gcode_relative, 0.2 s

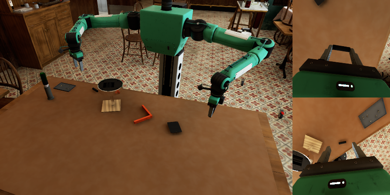R 533 -437 239, 0 0 -100, -30 -96 0, 72. L 446 494 148, -3 0 -100, -100 7 3, 59. Base. Camera 1378 573 864, -71 -39 -59, -48 88 0

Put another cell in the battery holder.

T1 G91 G1 X5.2 Y-12.2 Z7.7 A0.4 B0.0 C0.1 S72.2
T2 G91 G1 X5.7 Y-44.6 Z14.3 A-0.7 B0.5 C2.6 S49.0
